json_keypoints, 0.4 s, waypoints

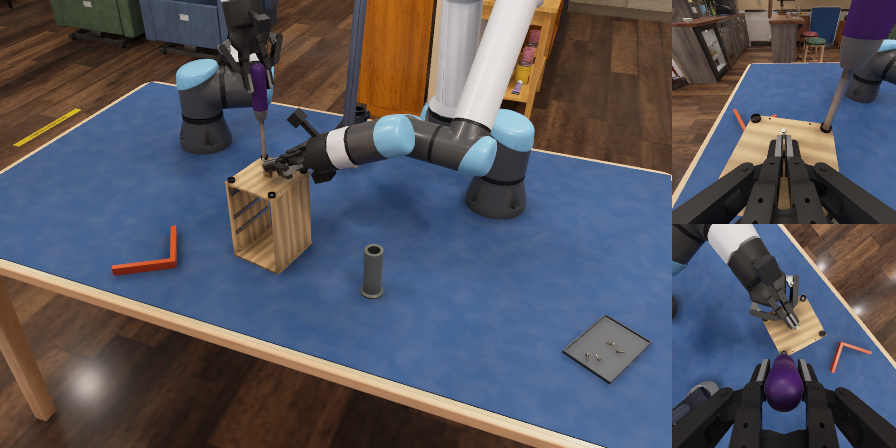R 374 -54 376, 21 28 -94, 78 -62 0, 31. L 437 5 225, 0 -91 -42, -100 0 -1, 2. Camera 1363 506 845, -75 -30 -59, -37 93 0
{"right": {"points": [348.1, -87.2, 488.0, 353.6, -38.0, 375.7, 393.9, -70.0, 375.4]}, "left": {"points": [437.3, 113.6, 275.1, 426.1, 4.6, 224.9, 448.2, 4.5, 225.0]}}

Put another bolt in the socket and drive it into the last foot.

{"right": {"points": [348.5, -87.0, 484.3, 357.6, -41.1, 371.9, 390.2, -67.0, 371.6]}, "left": {"points": [437.4, 111.7, 271.1, 426.9, 3.6, 219.1, 448.0, 3.7, 219.0]}}
